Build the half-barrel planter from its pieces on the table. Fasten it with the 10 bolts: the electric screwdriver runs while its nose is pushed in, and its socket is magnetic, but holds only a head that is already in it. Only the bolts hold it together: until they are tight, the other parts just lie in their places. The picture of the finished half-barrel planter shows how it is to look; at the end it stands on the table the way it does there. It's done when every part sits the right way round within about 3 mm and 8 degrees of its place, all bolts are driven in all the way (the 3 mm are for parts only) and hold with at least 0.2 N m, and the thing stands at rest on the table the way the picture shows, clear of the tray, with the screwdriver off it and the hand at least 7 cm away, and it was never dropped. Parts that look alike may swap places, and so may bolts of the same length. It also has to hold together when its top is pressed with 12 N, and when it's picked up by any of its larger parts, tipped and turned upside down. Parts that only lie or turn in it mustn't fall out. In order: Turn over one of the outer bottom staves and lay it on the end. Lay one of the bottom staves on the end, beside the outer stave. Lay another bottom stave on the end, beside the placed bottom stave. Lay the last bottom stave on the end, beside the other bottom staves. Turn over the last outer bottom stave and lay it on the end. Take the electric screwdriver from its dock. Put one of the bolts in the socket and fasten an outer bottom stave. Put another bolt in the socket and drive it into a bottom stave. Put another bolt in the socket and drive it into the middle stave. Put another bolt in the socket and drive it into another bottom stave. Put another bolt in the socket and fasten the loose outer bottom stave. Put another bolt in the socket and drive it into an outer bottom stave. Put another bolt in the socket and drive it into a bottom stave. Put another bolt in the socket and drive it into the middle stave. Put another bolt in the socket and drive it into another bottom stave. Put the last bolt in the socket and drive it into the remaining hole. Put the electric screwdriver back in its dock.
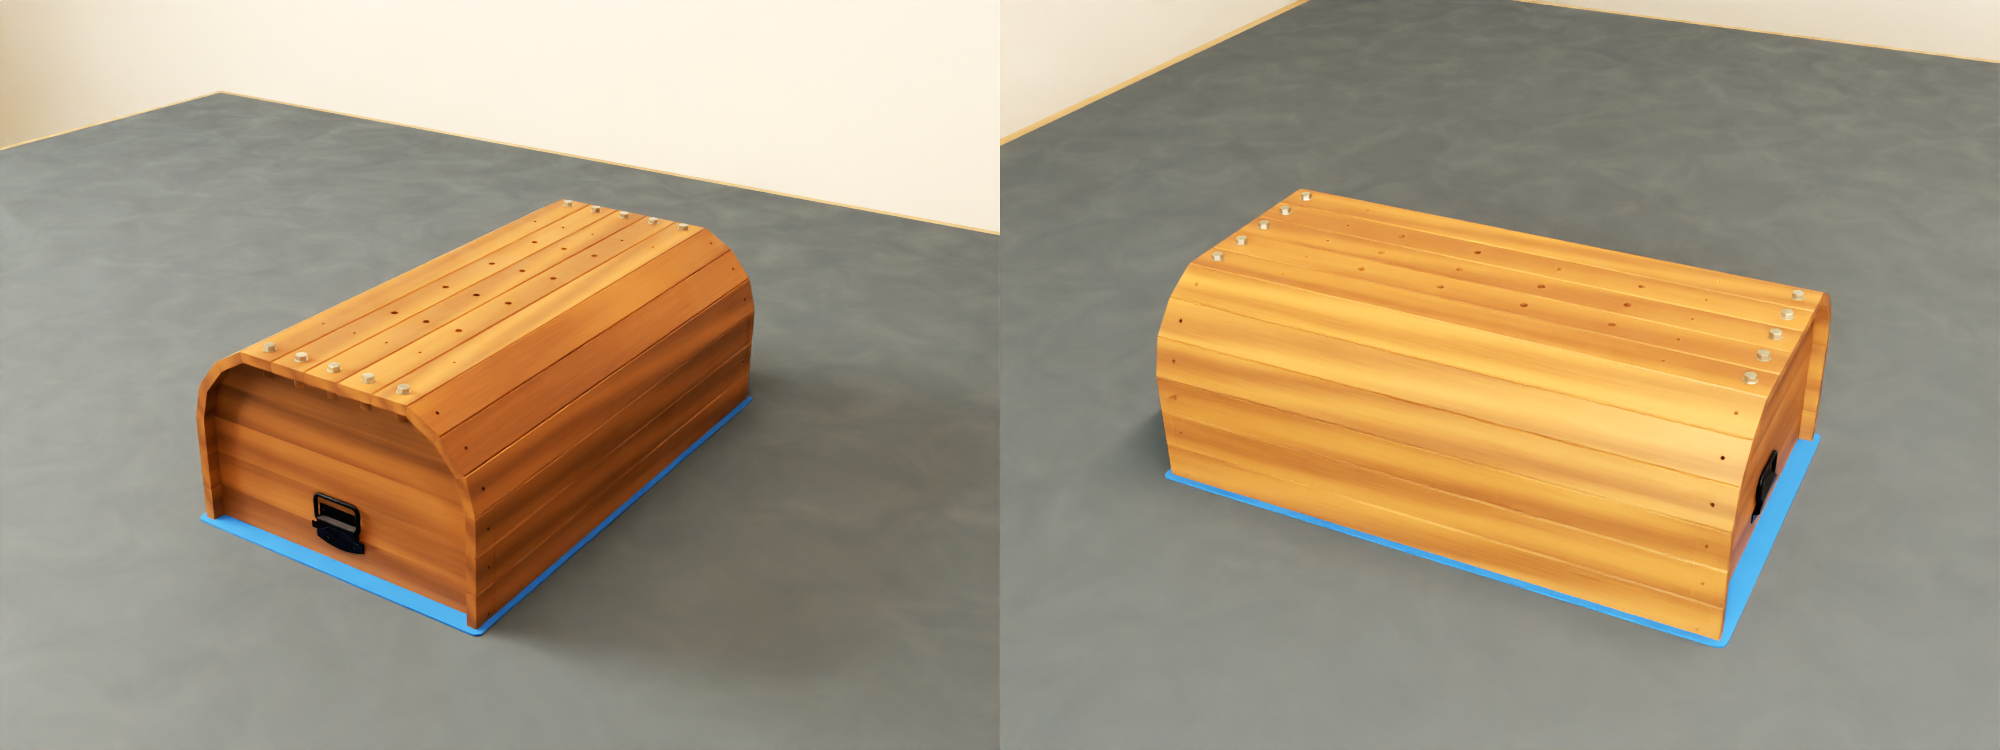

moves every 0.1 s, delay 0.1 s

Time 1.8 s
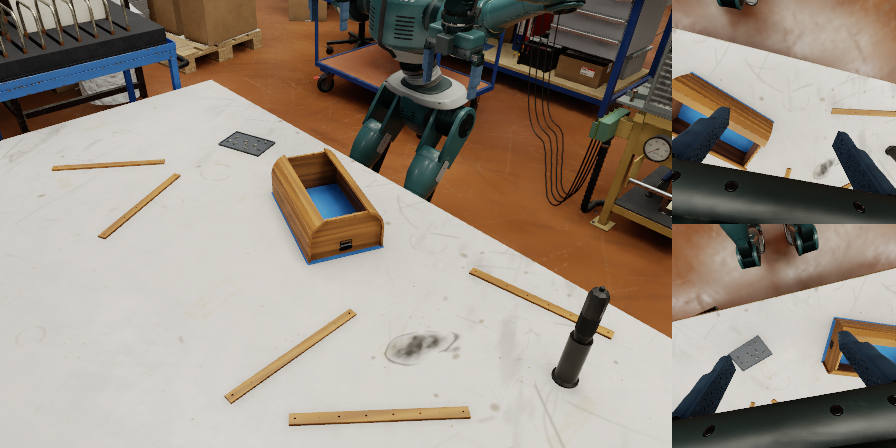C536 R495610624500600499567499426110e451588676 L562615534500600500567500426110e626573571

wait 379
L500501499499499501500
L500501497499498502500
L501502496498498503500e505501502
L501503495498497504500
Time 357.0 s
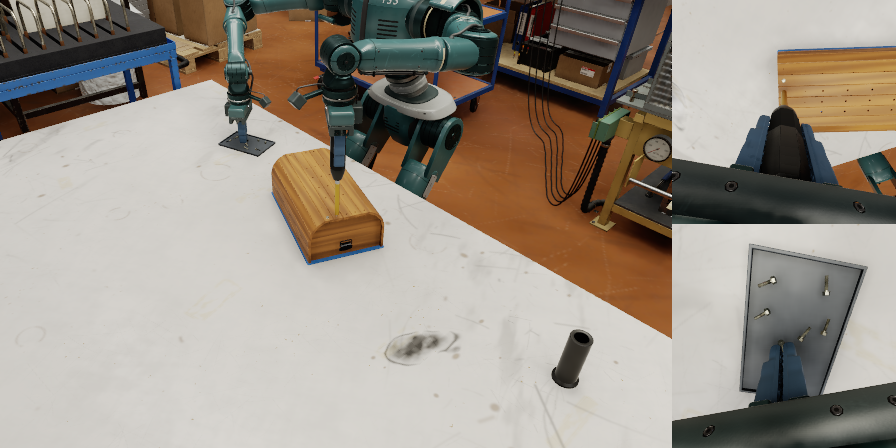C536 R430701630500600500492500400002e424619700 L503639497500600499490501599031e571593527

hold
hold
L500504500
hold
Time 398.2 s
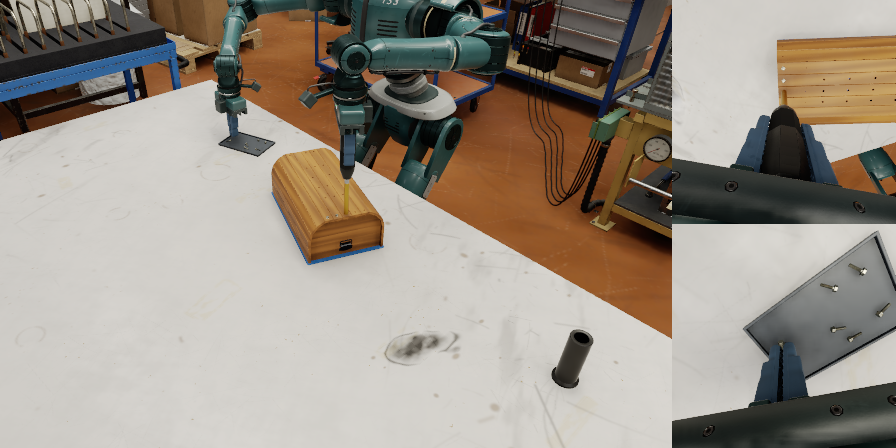C536 R422698634500600499564499423002e426621706 L508639499501600499490501599031e577592527

R509482486494511492500 L501497501
R513481482491517487500 L500494501
R516481478488522482500 L499491502
R518483475487526478500e502499508 L496486507
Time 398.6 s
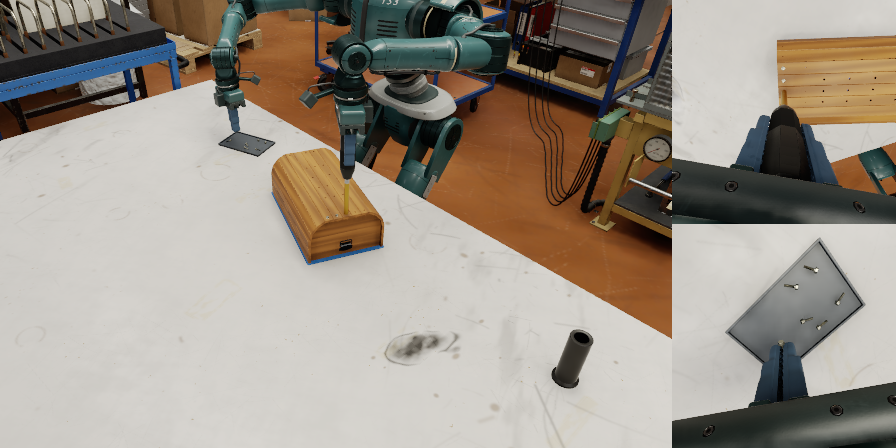C536 R426691628510599489550486415002e426620707 L508639499500600499490501599031e577592527

R519485473487528475500 L492485513
R519486473488527473500 L488485520500501500500
R519487474490525471500 L484485528500503500500
R518487475492523470500 L480486536500505500500
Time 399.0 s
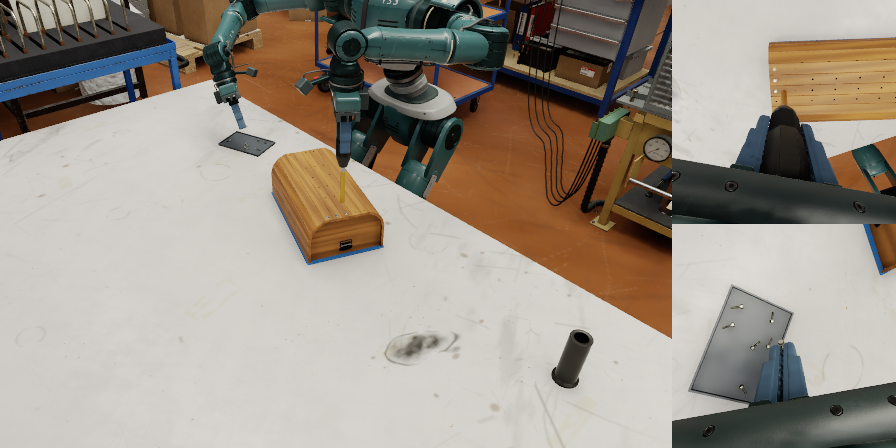C536 R434684618534587464505460409002e427622710 L505634504500600500490500600031e575589527

R519486475494521469500 L476488543500506500500e485489503
R519486475495519467500 L474490548500508500500
R519486474496517465500 L472491550500510500500
R519486473497515464500 L471492550501511500500
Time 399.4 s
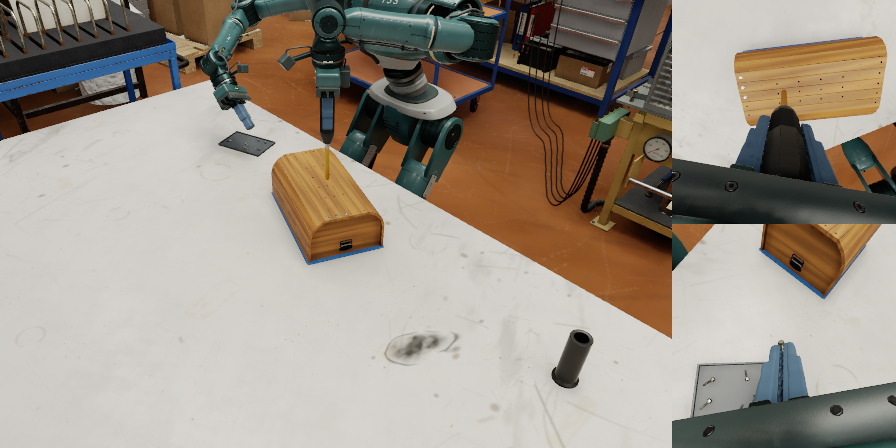C536 R440679608551566445464458417002e429627709 L497629519500600499497501600031e569586528

R519485474498513464500 L470493549501511500500
R517486476498510469500 L471495547500510500500
R515487478499507475500 L472496546500510500500e469491513
R513489481499504483500 L472496546500510500500
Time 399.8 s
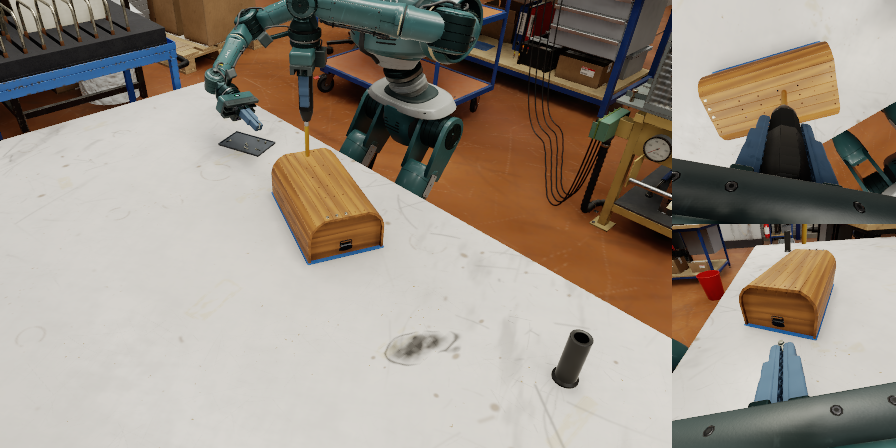C536 R449672596565530430430487430002e431636705 L483626542500600500515500599031e556583532

R511491485500502489500 L472495547500510500500
R508493489500501494500 L471496548500510501500
R506496493500501498500 L471499548500510501500
R504498496 L472501548501509500500
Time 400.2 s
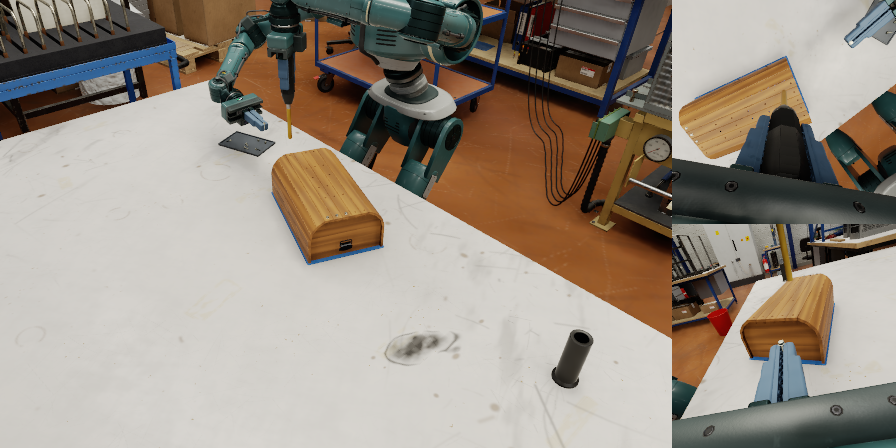C536 R453668589566517427426500433002e432641701 L471625561500600499529501596031e542580539

R502499499 L473503547501507500500
L477504541500505500500
L481504532500503501500
L487503523500502501500
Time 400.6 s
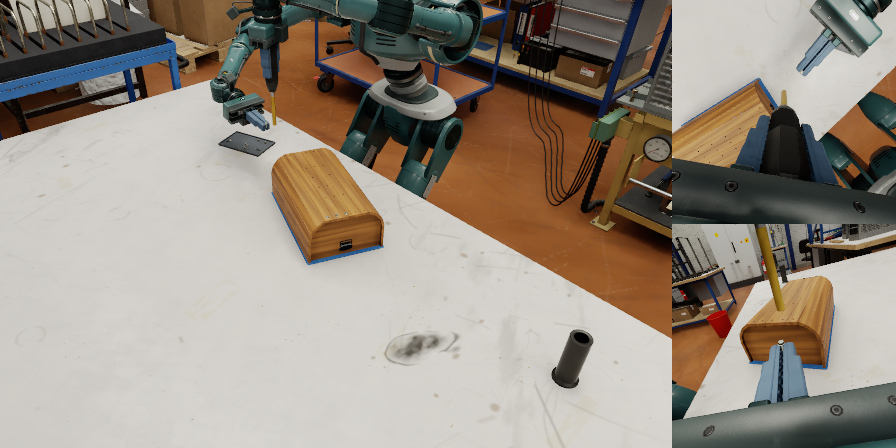C536 R454668588566517427425500433002e432641700 L460626581501600500539500592031e528580549

L492503516
L496501509
L498500503
hold
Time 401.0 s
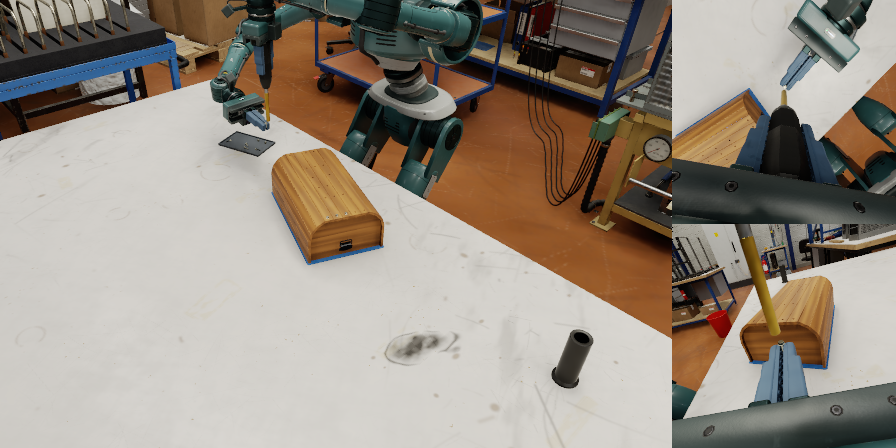C536 R454668588566517427425500433002e432641700 L456628588500600500541500591031e523581554

hold
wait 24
R502499499
R503498499
R504498499
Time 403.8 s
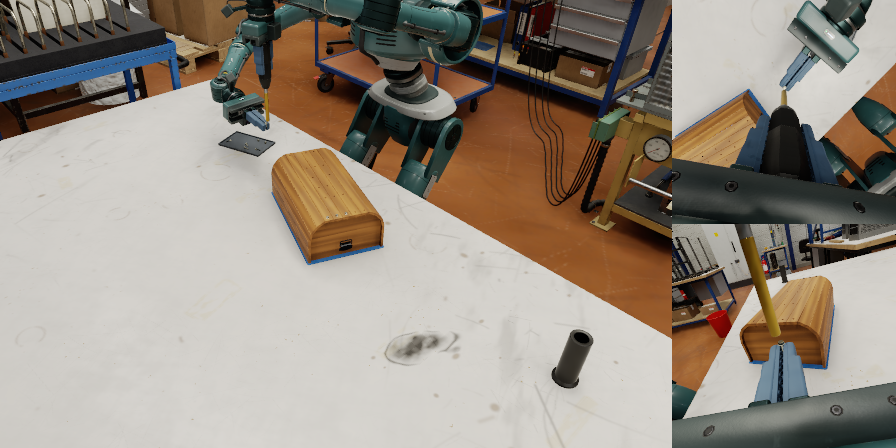C536 R454668588566517427425500433002e432641700 L456628588500600500541500591031e522581554

R503497499
R502497499
R501496500
R500497500e498495500
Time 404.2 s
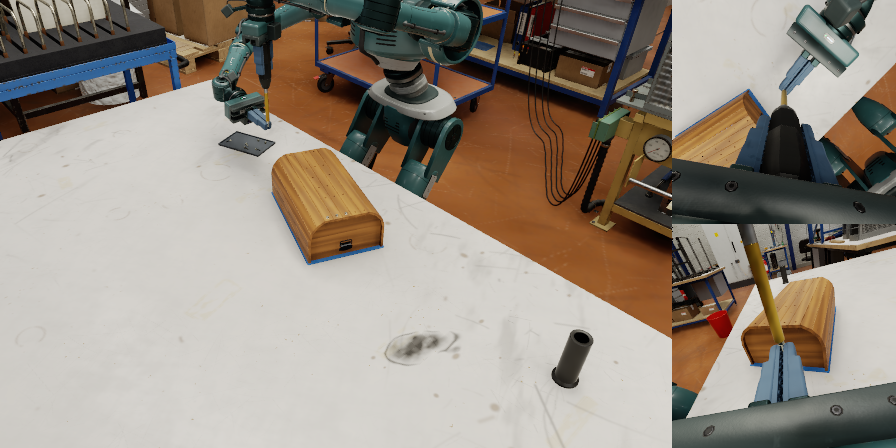C536 R456667588566517427425500433002e432641700 L456628588500600500541500591031e522581554

R500497500
R500498500
R500499500 L501499500500488500500
L500499500500467500500
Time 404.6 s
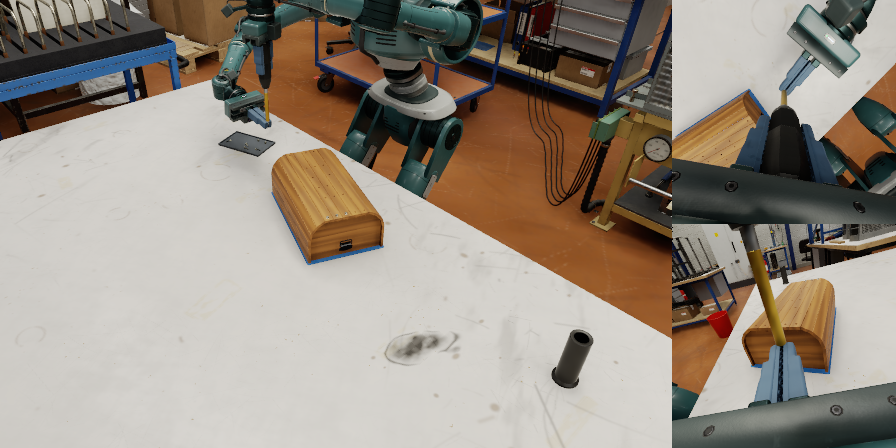C536 R456666588566517427425500433002e431639700 L456628588500600500541501591031e522580554

L500499500500452499500
R500499500 L500499501500447499500e502489504
L501499501500446500500
L501500501500445500500
